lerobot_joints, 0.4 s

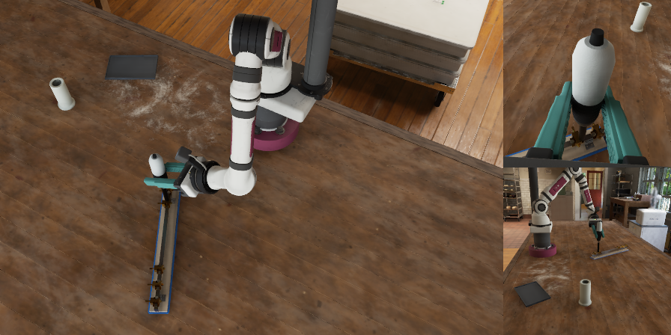R joints -18 38 121 -91 80 -45, 342 -110 900, 9 -88 -47, -99 -10 0, 30. Camera 763 382 1848, -48 -27 -84, -49 87 -1
{"j1.pos": -17.9, "j2.pos": 38.5, "j3.pos": 121.0, "j4.pos": -91.4, "j5.pos": 80.2, "j6.pos": -44.5, "grip.pos": 37}

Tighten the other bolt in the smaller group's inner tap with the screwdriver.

{"j1.pos": -17.7, "j2.pos": 38.8, "j3.pos": 121.0, "j4.pos": -91.3, "j5.pos": 79.4, "j6.pos": -44.0, "grip.pos": 0}
